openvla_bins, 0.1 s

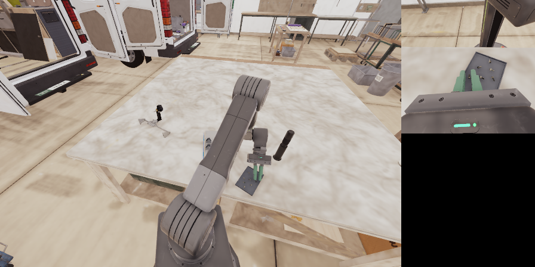R 293 229 785, -11 99 -8, -99 -10 10, 13. Base. Camera 736, 0 -73 -68

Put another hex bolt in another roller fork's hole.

128 130 130 128 128 128 31 128 128 128
